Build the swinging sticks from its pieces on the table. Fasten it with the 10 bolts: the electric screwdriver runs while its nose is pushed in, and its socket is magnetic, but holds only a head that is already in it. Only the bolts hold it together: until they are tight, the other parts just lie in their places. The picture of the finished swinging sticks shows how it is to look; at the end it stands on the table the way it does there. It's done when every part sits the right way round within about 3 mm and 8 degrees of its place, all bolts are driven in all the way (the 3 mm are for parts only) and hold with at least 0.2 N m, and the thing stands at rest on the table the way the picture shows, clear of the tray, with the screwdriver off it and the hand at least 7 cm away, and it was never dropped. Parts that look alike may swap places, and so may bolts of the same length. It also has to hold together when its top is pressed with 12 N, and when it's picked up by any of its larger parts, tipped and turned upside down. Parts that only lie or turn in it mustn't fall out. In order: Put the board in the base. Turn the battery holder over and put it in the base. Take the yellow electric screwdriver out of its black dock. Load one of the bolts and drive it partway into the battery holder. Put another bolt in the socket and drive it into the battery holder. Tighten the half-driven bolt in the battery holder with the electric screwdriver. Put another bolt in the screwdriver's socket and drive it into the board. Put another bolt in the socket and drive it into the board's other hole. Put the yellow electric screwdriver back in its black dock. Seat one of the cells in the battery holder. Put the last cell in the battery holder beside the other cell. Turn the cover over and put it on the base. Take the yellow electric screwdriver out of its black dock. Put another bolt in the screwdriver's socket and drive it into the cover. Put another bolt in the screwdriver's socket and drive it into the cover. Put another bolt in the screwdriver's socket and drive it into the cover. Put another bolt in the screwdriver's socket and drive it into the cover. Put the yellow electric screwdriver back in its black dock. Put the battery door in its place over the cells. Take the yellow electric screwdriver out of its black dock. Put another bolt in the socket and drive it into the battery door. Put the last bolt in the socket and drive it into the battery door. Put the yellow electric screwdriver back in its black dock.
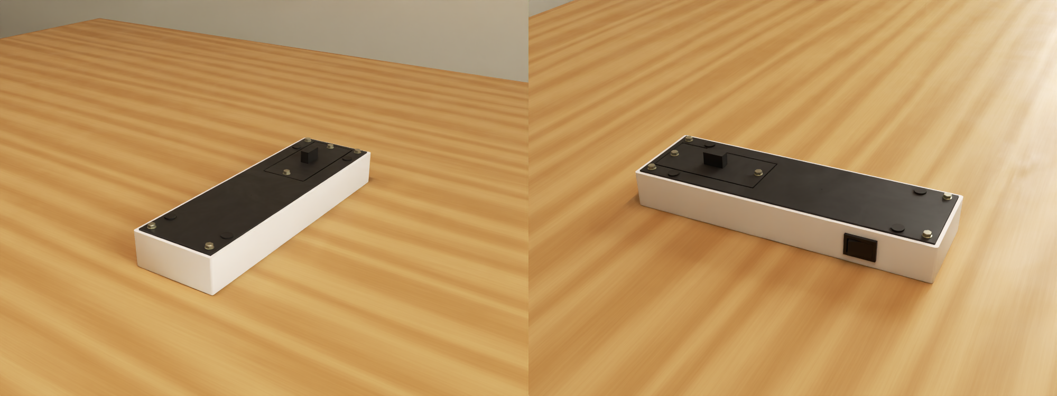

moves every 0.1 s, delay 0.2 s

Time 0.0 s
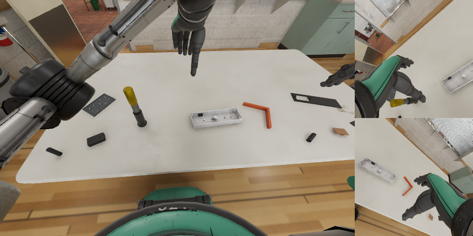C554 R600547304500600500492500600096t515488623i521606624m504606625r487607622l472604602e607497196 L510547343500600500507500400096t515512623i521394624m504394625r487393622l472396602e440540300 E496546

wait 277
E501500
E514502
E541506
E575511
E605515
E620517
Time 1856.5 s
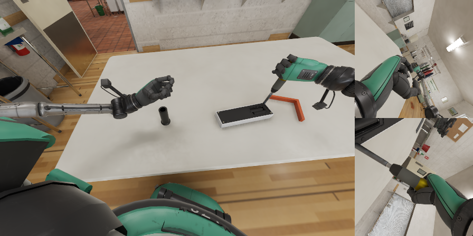C555 R598574362499516599400502499000t535564603i520536570m506536569r491532563l477532559e595576239 L488565324586469459458503409015t517475606i517432608m506457574r490459566l479460559e381538280 E520546

Ri502508485e474516512
R500504500t498505497
R500509501t499503498
R500509501t499502498
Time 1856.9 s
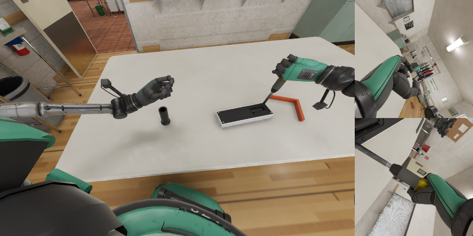C555 R598573362499516599400502499000t535564603i520536570m506536569r491532563l478532559e593577241 L488565324586469459458503409015t517475606i517432608m506457574r490459566l479460559e380538280 E520546

R500511500
R500513500t499502499m500510488
R500515501
R500516501
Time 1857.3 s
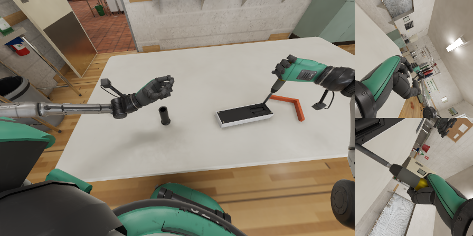C555 R598574362499516599400502499000t535563603i520536570m506536569r491532563l478532559e589579243 L488564324586469459458503409015t517475606i517432608m506457574r490459566l479460559e381538280 E520546

R500517501
R500517501
Rr500512492
R500517500i502508486
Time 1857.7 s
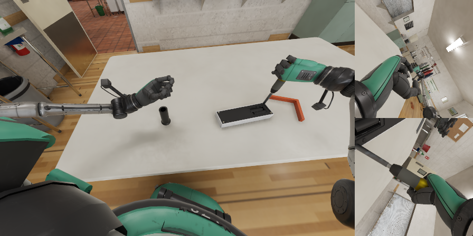C555 R598575363499517599400502499000t535563603i520536570m505535569r491532563l478532559e590579243 L488565324586469459458503409015t517475606i517432608m506457574r490459566l479460559e381538281 E520546

R500517500
Rl500507491
hold
hold
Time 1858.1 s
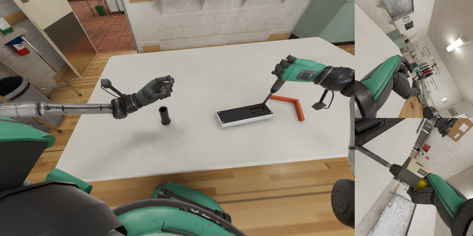C555 R598575363499517598400502499000t535563603i520536570m505536569r491532563l478532559e590579243 L488565324586469459458503409015t517475606i517432608m506457574r490459566l479460559e381538281 E520546

Re487510500
R499517500
Rr499511492
hold
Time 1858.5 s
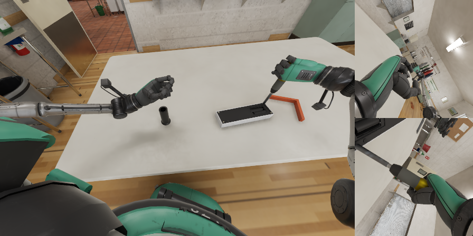C555 R598575363499517599400502499000t535563603i520536570m505536569r491532563l478532559e589579244 L488564324586469459458503409015t517475606i517432608m506457574r490459566l479460559e381538281 E520546

hold
hold
R500517500
hold
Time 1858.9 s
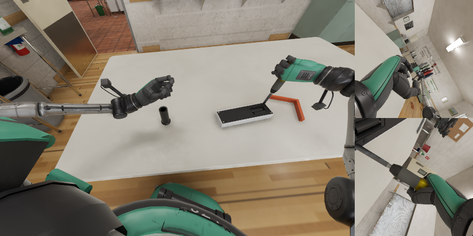C555 R598575363499517599400502499000t535563603i520536570m505536569r491532563l478532559e588580244 L488564324586469459458503409015t517475606i517432608m506457574r490459566l479460559e381538281 E520546

hold
hold
hold
R500518501
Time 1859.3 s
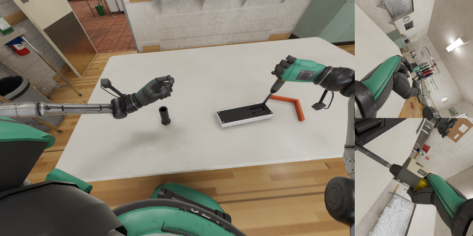C555 R598575362499517599400502499000t535563603i520536570m505536569r491532563l478533559e588580244 L488564324586469459458503409015t517475606i517432608m506457574r490459566l479460559e381538281 E520546

Rl500506490
hold
Ri501508485
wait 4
Rt499503498
hold
Rt499504498
hold
Rt498505498
Rt498505497
Rl501507490
hold
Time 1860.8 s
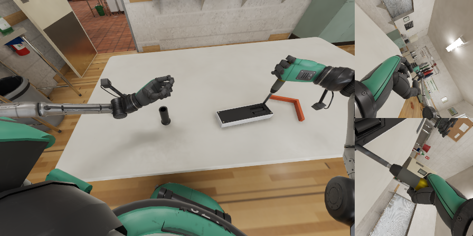C555 R598575363499518598400502499000t535564603i519536570m505536569r491532563l477532559e588580245 L488564324586469459458503409015t517475606i517432608m506457574r490459566l479460559e381538281 E520546

Rt498505497i502508486
Rt499502499
hold
hold
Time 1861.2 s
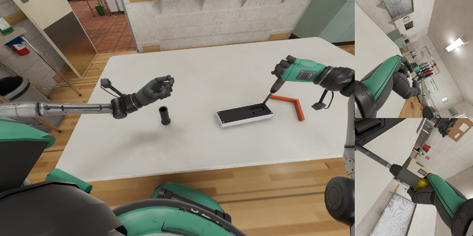C555 R598575363500518598400502499000t535564603i520536570m505536569r491532563l478532559e588580245 L488564324586469459458503409015t517475606i517432608m506457574r490459566l479460559e381538281 E520546

Rt499502499m501510488
hold
hold
hold
hold
hold
hold
hold
hold
hold
Rl500507490
hold
Rm500510488
hold
hold
hold
hold
hold
hold
hold
hold
hold
hold
Ri502508485
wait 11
R500517500 L500500505501500501500
R500516500 L498499509502501503500
R500514499 L494497516506502507500
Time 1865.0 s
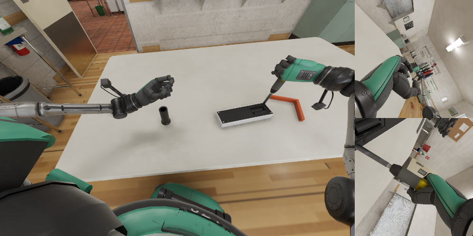C555 R598575363500518598400502499000t535563603i520536570m505536569r491532563l478532559e588580245 L488564324586469459458503410015t517475606i517432608m506457574r490459566l479460559e381538281 E520546

R500512499 L490494522509503511500
R500510499 L486492526511503513500
R500508499 L484491527512504514500
R500506499 L484491525512504514500
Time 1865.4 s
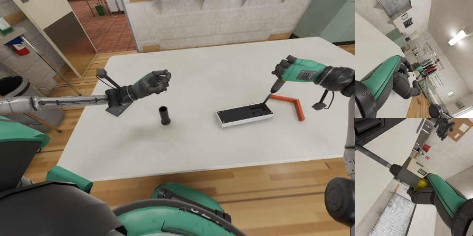C555 R598575362499517599400502499000t535563603i520536570m505536569r491532563l478532558e588580244 L485563330587482454454507411016t517475606i517432608m506457574r490459566l479460559e380537280 E520546

R500504499 L484491523512504514500
R499503499 L483492521512503514500
R498501498502500499500 L483491519513504514500
R495501498502500496500 L483491517513504514500
